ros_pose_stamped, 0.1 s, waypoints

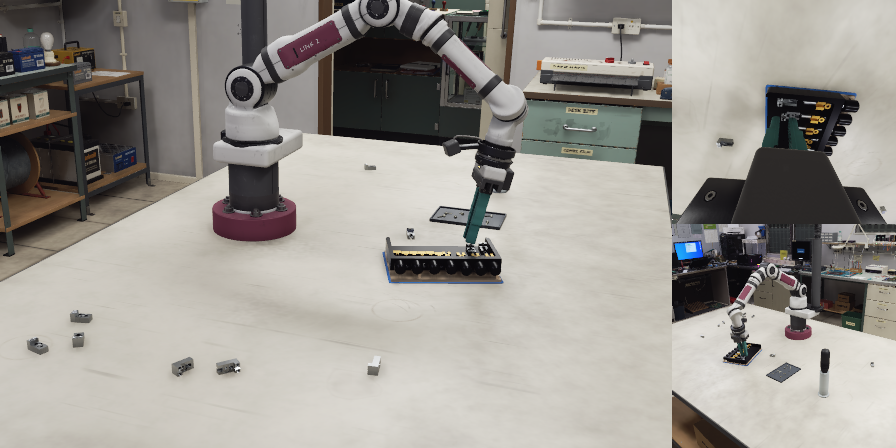R 443 -10 48, -19 -8 -98, 37 -93 0, 12. Camera 661 -1350 532, -32 89 -33, 94 34 1
pose: {position: {x: 0.4430, y: -0.0104, z: 0.0483}, orientation: {x: 0.977, y: 0.185, z: -0.102, w: 0.020}}
gripper: {position: 0.0123}

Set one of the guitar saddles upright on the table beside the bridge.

pose: {position: {x: 0.4497, y: -0.0283, z: 0.0716}, orientation: {x: 0.977, y: 0.185, z: -0.103, w: 0.020}}
